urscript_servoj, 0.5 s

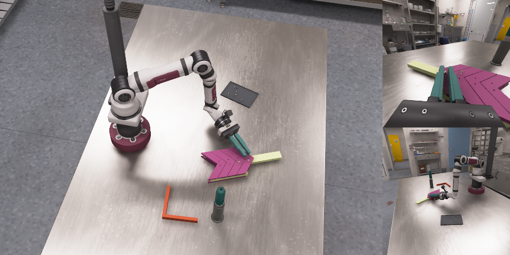R joints -25 70 105 -137 94 -32, 486 -21 47, 70 -69 -17, -71 -71 -2, 10. Camera 445 -1022 1514, -11 59 -80, 98 19 1
servoj([-0.4351, 1.2197, 1.8303, -2.3992, 1.6345, -0.5586])
rq_move(223)

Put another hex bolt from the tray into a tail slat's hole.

servoj([-0.5189, 0.9021, 1.9229, -2.0054, 1.2418, -0.8194])
rq_move(207)
